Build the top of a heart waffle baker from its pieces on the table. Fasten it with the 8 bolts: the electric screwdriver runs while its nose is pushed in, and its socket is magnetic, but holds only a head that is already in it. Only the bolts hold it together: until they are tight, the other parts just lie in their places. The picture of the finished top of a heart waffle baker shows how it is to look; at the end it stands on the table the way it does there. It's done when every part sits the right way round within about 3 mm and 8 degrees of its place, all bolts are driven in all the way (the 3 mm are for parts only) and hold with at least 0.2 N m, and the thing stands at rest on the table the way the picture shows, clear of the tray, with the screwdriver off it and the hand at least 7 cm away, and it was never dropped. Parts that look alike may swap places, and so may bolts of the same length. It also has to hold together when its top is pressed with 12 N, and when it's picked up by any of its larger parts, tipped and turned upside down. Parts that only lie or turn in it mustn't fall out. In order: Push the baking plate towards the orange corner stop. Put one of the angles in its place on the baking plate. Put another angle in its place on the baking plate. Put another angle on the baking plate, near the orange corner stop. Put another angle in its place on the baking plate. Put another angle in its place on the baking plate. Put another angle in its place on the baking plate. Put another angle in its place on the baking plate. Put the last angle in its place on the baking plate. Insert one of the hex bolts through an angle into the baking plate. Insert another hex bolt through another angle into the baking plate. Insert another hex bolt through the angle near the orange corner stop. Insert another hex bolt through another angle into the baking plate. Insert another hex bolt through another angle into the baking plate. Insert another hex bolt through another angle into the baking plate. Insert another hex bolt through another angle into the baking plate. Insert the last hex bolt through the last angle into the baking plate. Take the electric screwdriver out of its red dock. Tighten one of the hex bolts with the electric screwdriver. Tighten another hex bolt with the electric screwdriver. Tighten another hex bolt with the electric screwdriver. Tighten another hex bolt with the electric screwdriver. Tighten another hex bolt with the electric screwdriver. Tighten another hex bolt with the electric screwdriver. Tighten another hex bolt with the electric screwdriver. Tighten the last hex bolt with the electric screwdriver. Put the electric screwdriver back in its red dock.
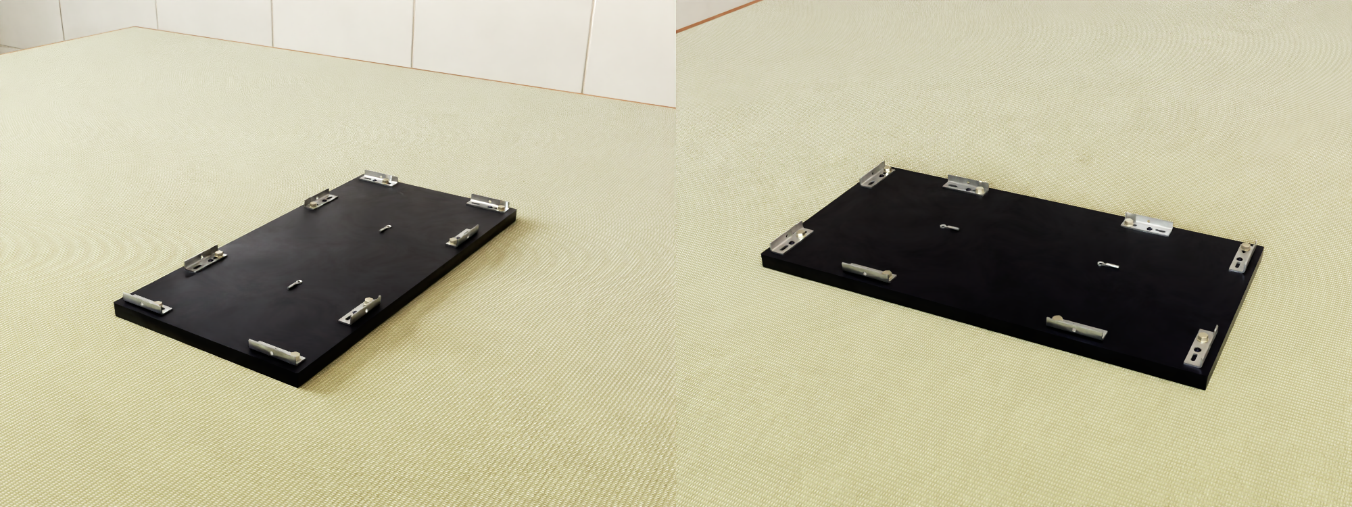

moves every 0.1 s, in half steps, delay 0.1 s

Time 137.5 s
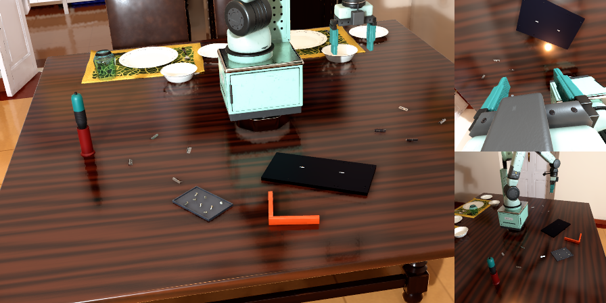C530 R579654653500600500401500488094e529556704

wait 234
R500500500500500500460
R500502500500498500460
R498506499500496500460
R494520500500492500500
R489536500500486500460
R486554498500478500460
R483570500500470500460
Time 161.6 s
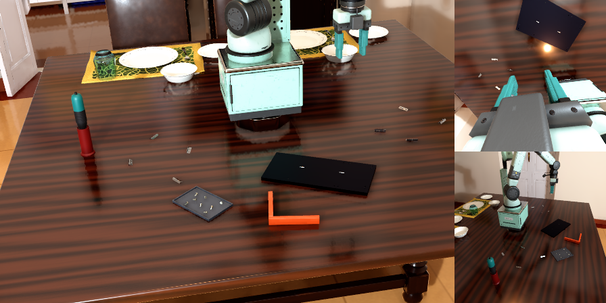C530 R578660653500600500402500480045e530557702

R481582499500464500463
R477586497500462500500
R478586495500462500500
R480584496500464500500
R480586496500464500500
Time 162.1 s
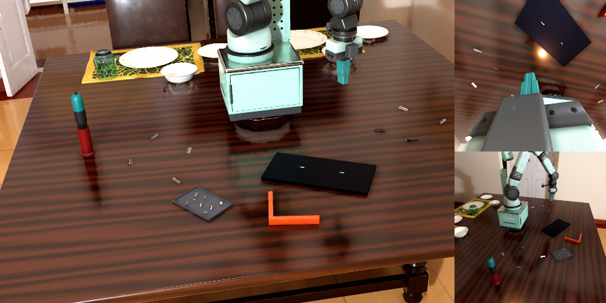C530 R572682652500600500414500449000e536563690

R479588498500462500500
R479588498498462499500
R479588498498462499500
R477586497500464500500
R477586497500464500500
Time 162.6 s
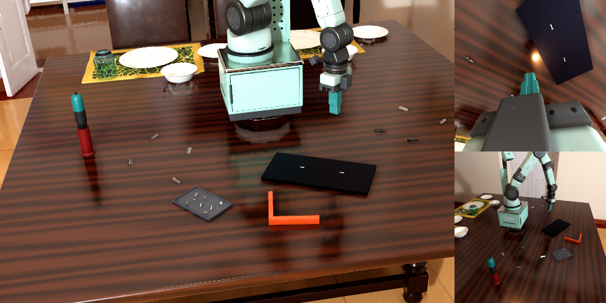C530 R567706651500600500437500423000e543574674

R482584497500466500500
R483588495500468500500
R486586497500476500500
R492580499498484499500
R496562499498492499500
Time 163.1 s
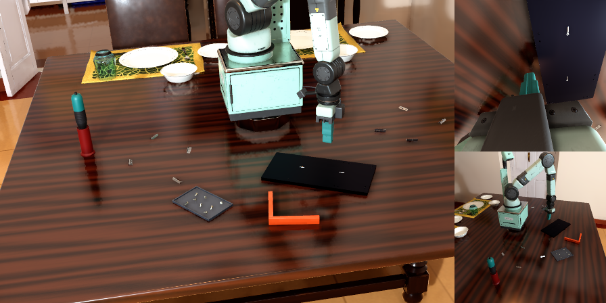C530 R562728651500600501460501408000e552592661

R500548500
R500526500
R500512500
R500504500
hold
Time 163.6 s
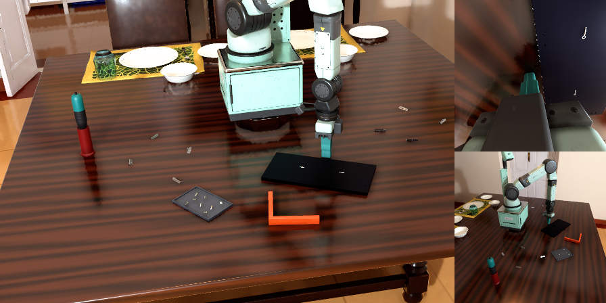C530 R562738651500600500462500408000e555598659

hold
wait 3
R501500498
R500500496
R496500490
R493500486
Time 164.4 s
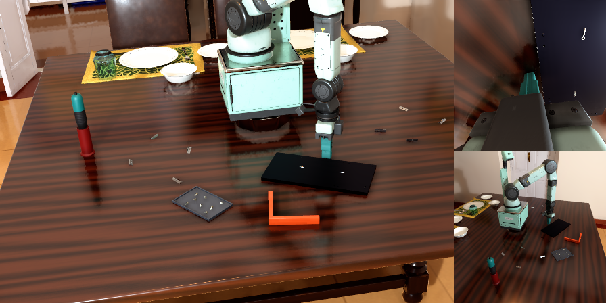C530 R562738650500600500462500408000e555598659

R492500482
R493500480
R492502482
R492502477
R490502472
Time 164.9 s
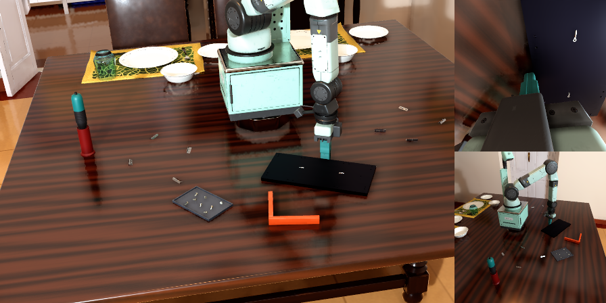C530 R560738646500600501462501407000e551599656

R488502471
R488502471
R488502471
R488502471497500501500
R487500473
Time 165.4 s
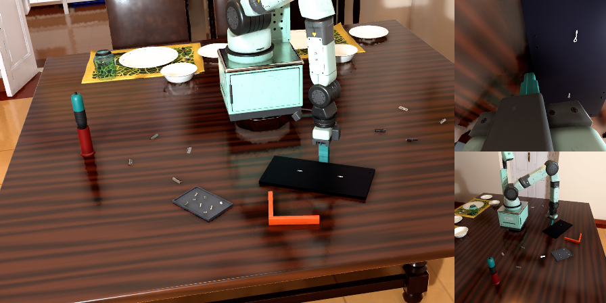C530 R558738641500600501462501407000e547599653

R489502474
R493502480
R493502484
R497500492
R501500498
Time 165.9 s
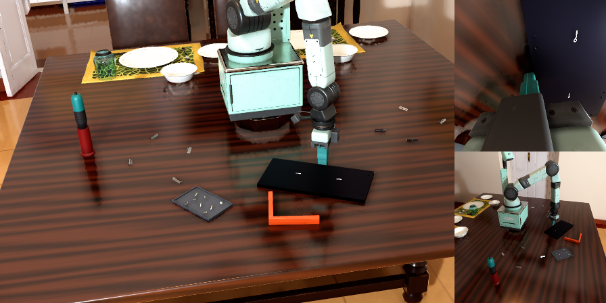C530 R557738638500600501462501407000e545600652

R504500506
R506498511
R504494510
R502486505
R501476503
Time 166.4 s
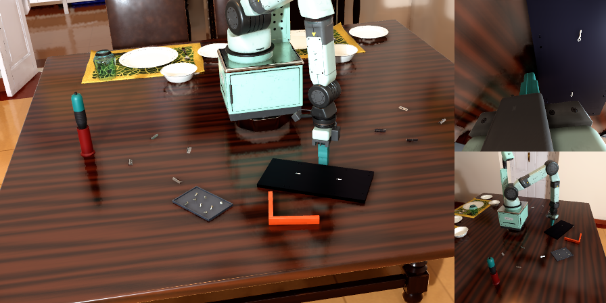C530 R558737640500600500462500407000e547598654

R502464501
R500464500
R498474499
R500488500
hold
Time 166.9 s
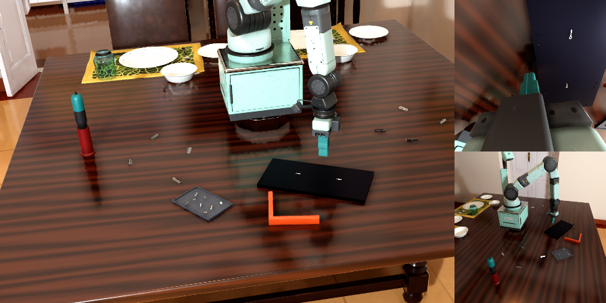C530 R558729640500600500462500407000e544592656

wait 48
R500498500500500500540
R502492501500500500540
R506484502500500500540
R518472509500502500540
R531468519500504500500
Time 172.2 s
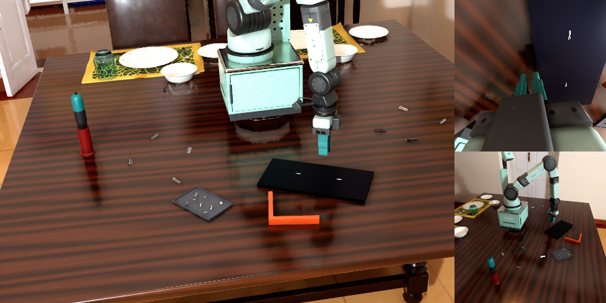C530 R559727641500600500462500408028e543589659

R549478528500506500500
R567490536501508498500
R583498544501508498500
R588502549498508499500
R591502552498510499500
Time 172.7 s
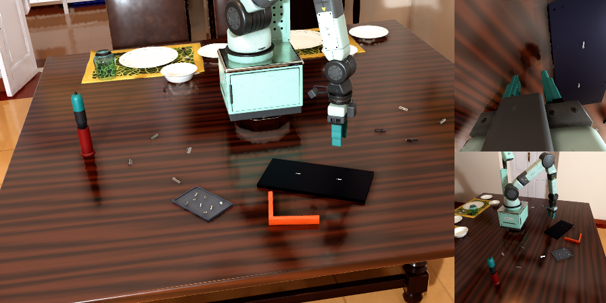C530 R576723650501600500456500410046e556587668

R590498549499510497500
R594498551501510498500
R591500552501510498500
R591500552499510497500
R589498551499510497500
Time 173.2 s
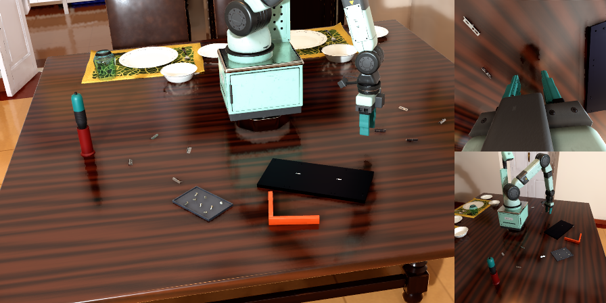C530 R600723664502600499448500415046e571590681

R592498550499510497500
R590498549500510500500
R591500552500510500500
R593500553499510497500
R590500549499510497500
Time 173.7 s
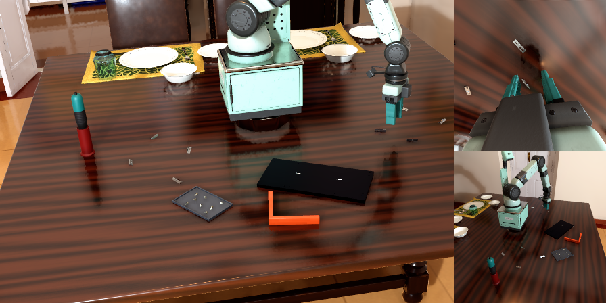C530 R624723677503600498440500420046e582596695

R592498550499510497500
R590500549498510499500
R590504549498510499500
R591514547499510497500
R588524544499508497500
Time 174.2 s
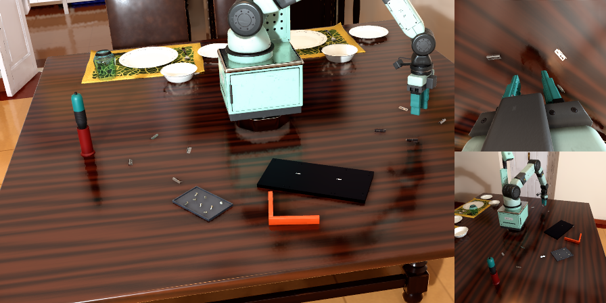C530 R648723691503600496433500426046e592607707

R573536538499508497500
R556542531
R536540519501504498500
R520534510
R509522504
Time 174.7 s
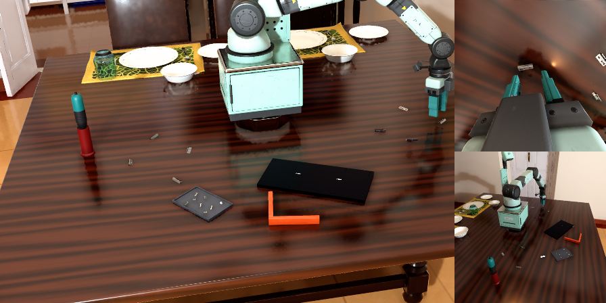C530 R663732699504600496429500430046e598624712

R504512501
hold
hold
hold
hold
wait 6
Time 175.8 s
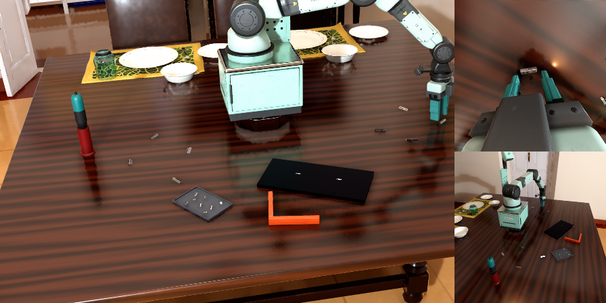C530 R664735699505600496429501430046e599625712

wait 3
R501502498
R503504497
R505506498
R503508499
R500512500
R502512501
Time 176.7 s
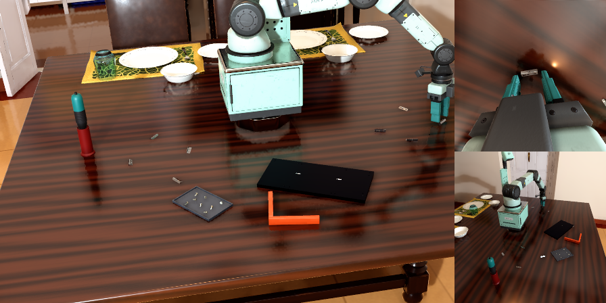C530 R665736699505600496429501430046e599627712

R502510501
R502508501
hold
hold
hold
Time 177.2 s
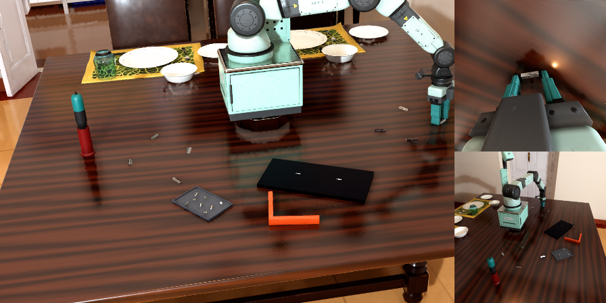C530 R665738699505600496429501430046e599629712

R498500499500500500482
hold
hold
hold
hold
R500500500500500500492
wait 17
R500496500
R500488500
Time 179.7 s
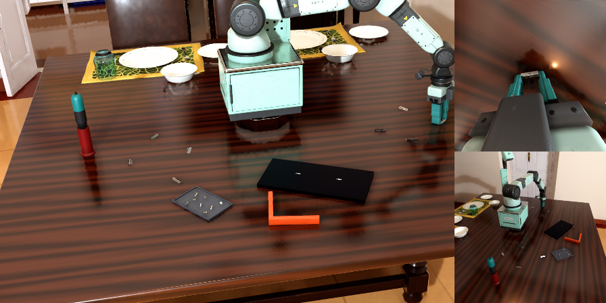C530 R665738699505600496429501430035e599629712

R497470497
R491448490499498502500
R479438478499492502500
R460442465500484500500
R443458449500478500500
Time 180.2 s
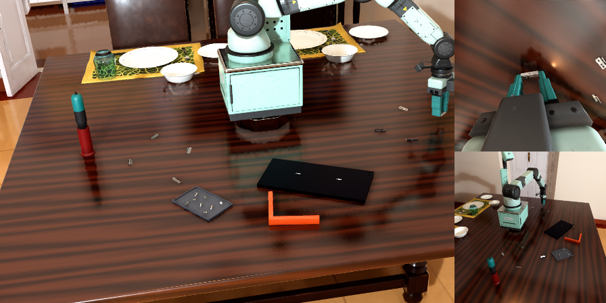C530 R662727696504600496432500427035e596616709

R430478437500474500500
R422494432500470500500
R419496428500468500500
R421498429499470502500
R423498430499470502500
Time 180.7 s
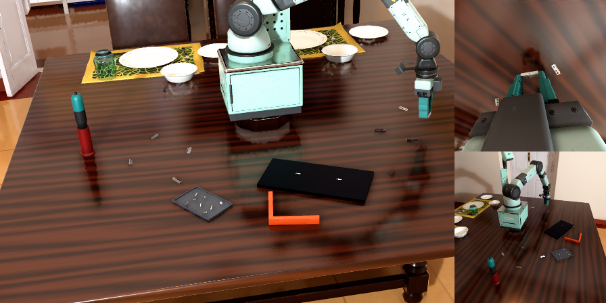C530 R643723678506600497453500412035e586602694

R420500425499468502500
R422500425502468501500
R420502425502470501500
R421500423500470500500
R418500426500468500500
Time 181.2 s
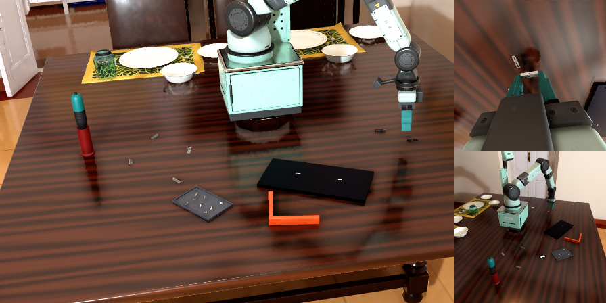C530 R622723658506600499480500402035e572598675

R418500426500468500500
R420500427500470500500
R423500428500470500500
R422500425500468504500
R422500425499468508500
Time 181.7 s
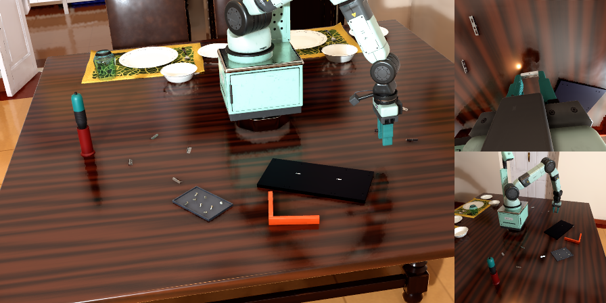C530 R600723638506600501509500400035e554597659

R424500426495470522500
R422498425488470540500
R426500431480470561500
R439502439472474575500
R457506452466480583500
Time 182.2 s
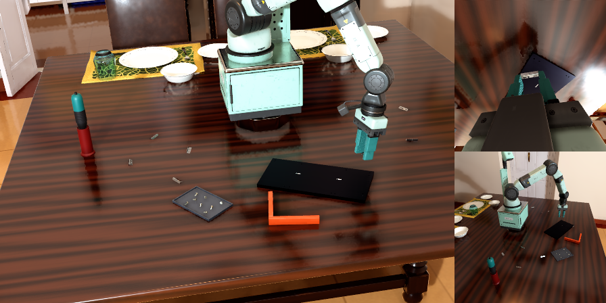C530 R580723620473596490537500407035e562604660

R474510468460486588500
R492514484458492582500
R504520495460496579500
R510522502466498564500
R509524504475498546500
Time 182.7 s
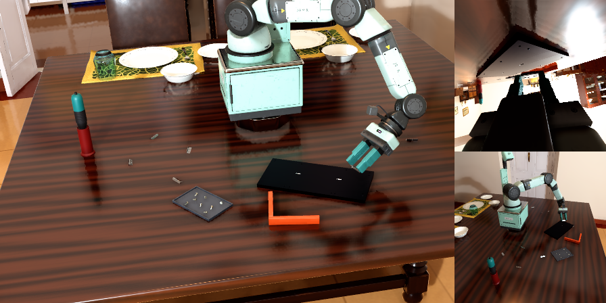C530 R576727613420546461544501410035e587641675

R507524505485498526500
R503522503493498512500
R502514501
R502510501498500499514
R502504501498500499511
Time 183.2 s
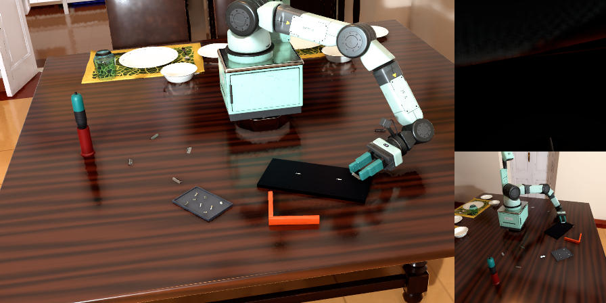C530 R577732614414528457545500411035e587655677

R500502500
hold
hold
hold
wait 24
R500494500
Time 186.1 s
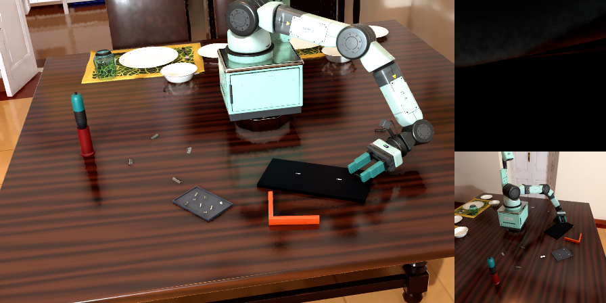C530 R577732614414528456545500411046e587656677

R500488500501500496500
R502488501508500486500
R499496502516500472500
R500500500524502451500
R499500502531504433500
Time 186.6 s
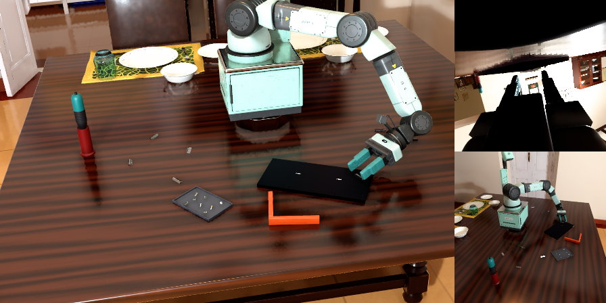C530 R577731614422548461545500411046e586639674

R501498503537514420500
R501500503535528413500
R504500501528550410500
R506498500518568412500
R504498500505582429500
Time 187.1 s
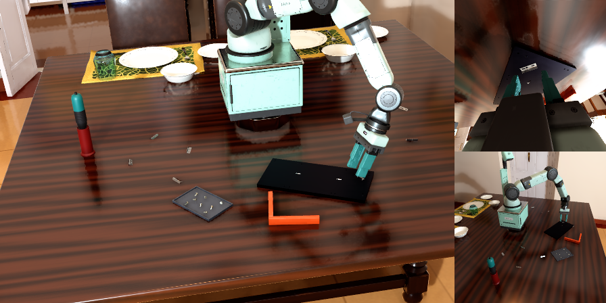C530 R577730615475597495512498401046e557609654

R503498499498592447500
R504500501497594471500
R500500500499596487500
R504500501500596496500
R504500501500594500500
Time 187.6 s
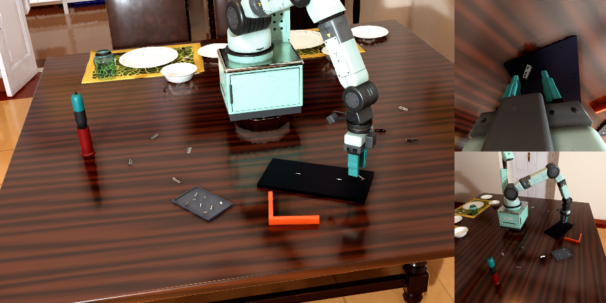C530 R578730615500600500432500427046e550604652

R504502501500596500500
R502502501500598500500
R502500501500596500500
R504498501500594500500
R504500501500594500500
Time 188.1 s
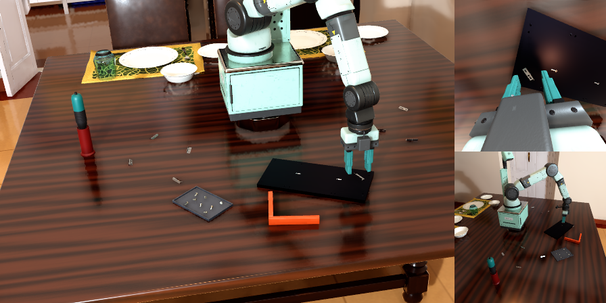C530 R579730615500600500400500506046e558604657

R503502503500594500500
R504500501500594500500
R504500501500590500500
R502500501500578500500
R502502501500562500500
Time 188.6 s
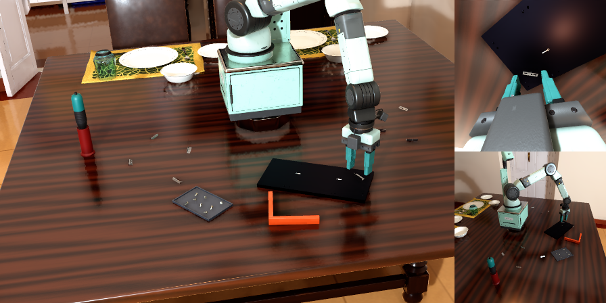C530 R580730615500600500437500578046e566606662

R502506501500542500500
R503510499500524500500
R500510500500510500500
R500510500
hold
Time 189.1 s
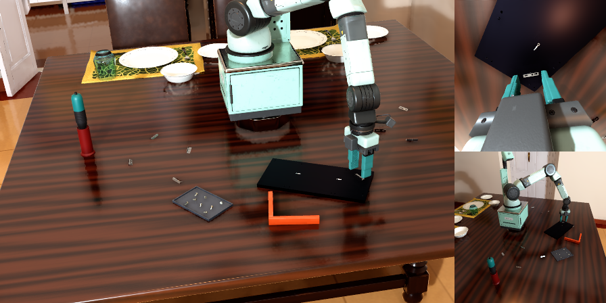C530 R580732615500600500455500589046e568608663

hold
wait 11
R500502500
R499504502
R499508502
R497510501
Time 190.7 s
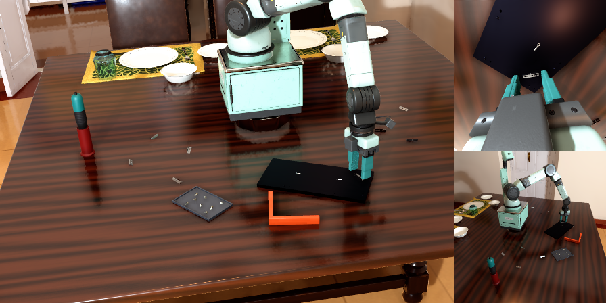C530 R580733616500600500455500589046e568609663

R498512499
R500512500
hold
R500504500
R500502500500500500482
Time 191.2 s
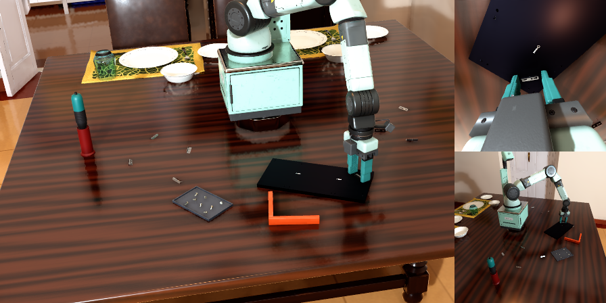C530 R580736616500600500455500589046e568610662

hold
hold
hold
hold
hold
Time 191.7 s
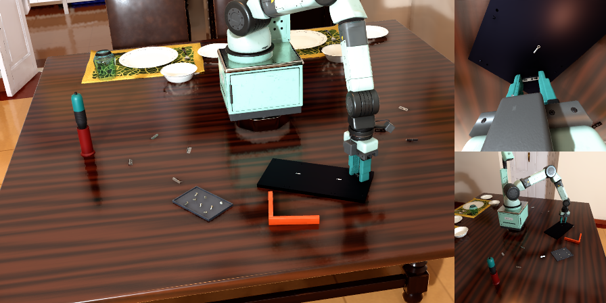C530 R580736616500600500455500589035e568611662

R500500500500500500492
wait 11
R500498500
R501492498
R499482497
R492470493500494500500
R482464486500484500500
R466472471500468500500
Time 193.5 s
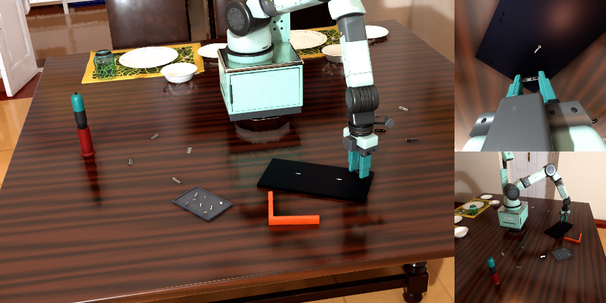C530 R578730614500600500450500587035e566606662

R455486456500454500500
R444496445502444501500
R441500444502440501500
R444502445500444500500
R450504452498450499500
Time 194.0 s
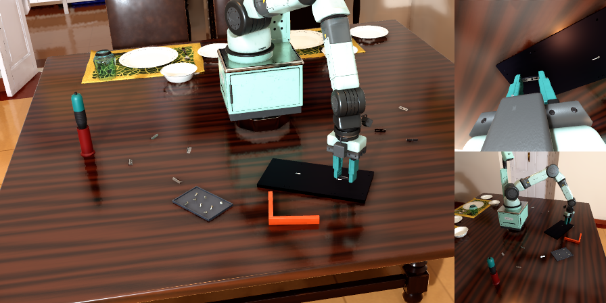C530 R564729601500600500415500553035e552607652

R468510468498466499500
R481516482500482500500
R494516493
R498512499500498500500
R500506500
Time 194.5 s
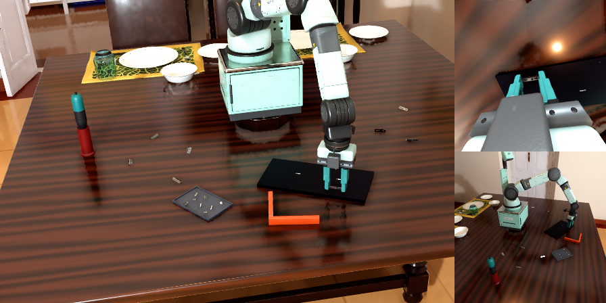C530 R560732596500600500407500538035e548611647

hold
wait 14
R501502498
R500506500500498500500
R500510500
R499514502
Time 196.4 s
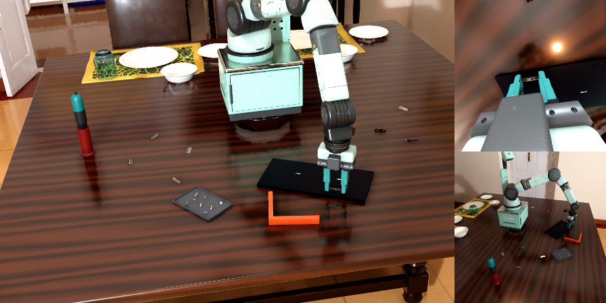C530 R559733596500600500407500537035e548612647

R500516500
R500512500
R500506500
R500502500
R500502500
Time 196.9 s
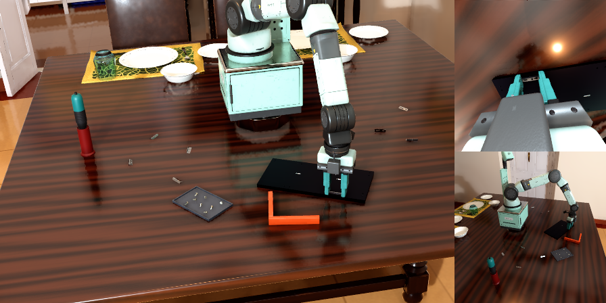C530 R559736596500600500407500537035e548614646

hold
hold
hold
R500502500
hold
hold
R503502499
hold
R500502500
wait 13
R500502500500500500514
R500502500500500500509
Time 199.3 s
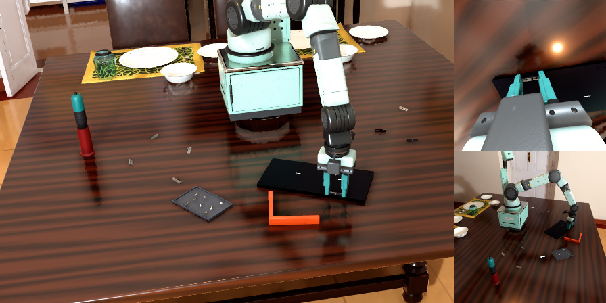C530 R560736596500600500407500537035e548614646

hold
hold
hold
hold
hold
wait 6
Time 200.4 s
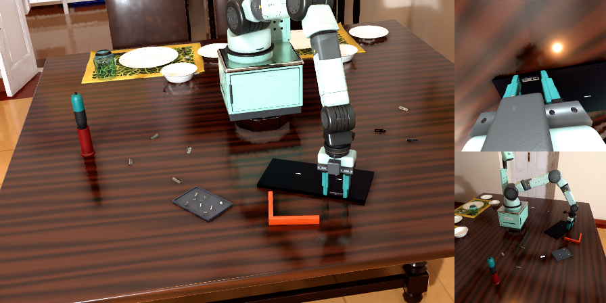C530 R560736596500600500407500537044e548614646

hold
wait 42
R500500500
R500492500
R502480501500500500505
R507460505
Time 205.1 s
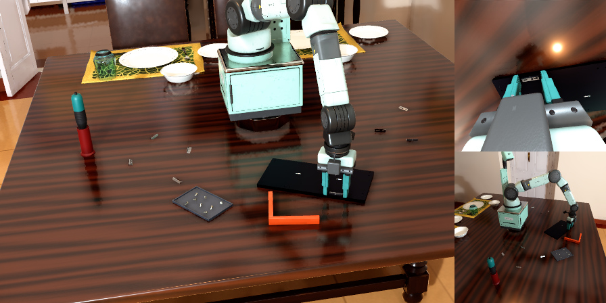C530 R560735596500600500407500537044e548613647

R514446512
R530446527500496500500
R545460544500494500497
R558478558500494500500
R568492566500492500500
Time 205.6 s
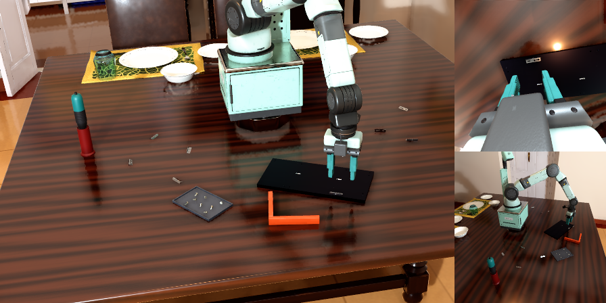C530 R567723603500600500406500535047e553602655

R575498571500492500500
R574502573500492500500
R572500572500492500500
R575500576500490500500
R574502573500492500500
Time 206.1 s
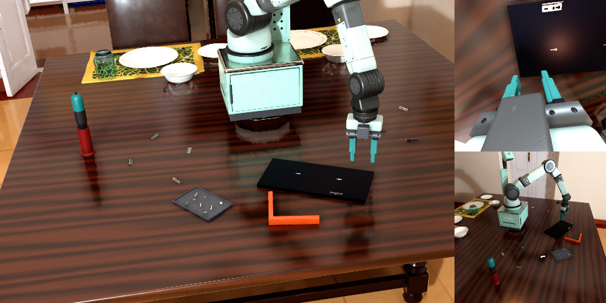C530 R586723622500600499404500527046e565598667

R580502575502492501500
R578500573502492501500
R573500570500492500500
R572500572500492500500
R574502573500490500500
